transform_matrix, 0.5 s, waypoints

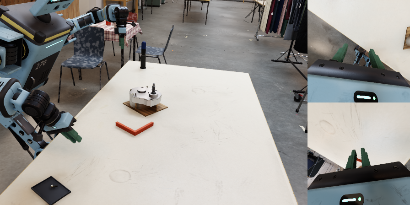R 523 -514 862, 44 35 -83, -90 15 -41, 15. L 429 380 999, 0 0 -100, 42 -91 0, 64. Base. Camera 945 -1301 1446, -15 89 -44, 98 19 5
right matrix: 0.021 -0.899 0.437 0.523 -0.924 0.150 0.352 -0.514 -0.383 -0.411 -0.827 0.862; gripper: 0.015
left matrix: 0.910 0.415 0.001 0.429 0.415 -0.910 0.003 0.380 0.002 -0.002 -1.000 0.999; gripper: 0.064
base: 0.000 0.000 0.000

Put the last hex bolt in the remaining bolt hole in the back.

right matrix: -0.567 -0.743 0.357 0.500 -0.709 0.660 0.248 -0.625 -0.420 -0.112 -0.901 0.850; gripper: 0.014
